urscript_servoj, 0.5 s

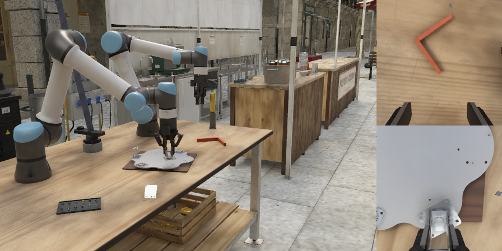R joints 23 21 104 125 89 -86, 532 -70 94, 0 1 -100, 95 33 0, 21. L joints -26 -20 124 102 84 -18, 423 420 229, 2 -10 -99, 14 -98 10, 67. Camera 1423 -1412 576, -49 84 -23, 86 50 -2
servoj([0.4024, 0.3642, 1.8215, 2.1861, 1.5559, -1.5013]) # right
rq_move(191) # right
servoj([-0.4540, -0.3560, 2.1601, 1.7801, 1.4691, -0.3112]) # left
rq_move(54) # left

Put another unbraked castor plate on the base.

servoj([0.3993, 0.3853, 1.8359, 2.2202, 1.5679, -1.5121]) # right
rq_move(214) # right
servoj([-0.4003, -0.3311, 2.1411, 1.8091, 1.5705, -0.3926]) # left
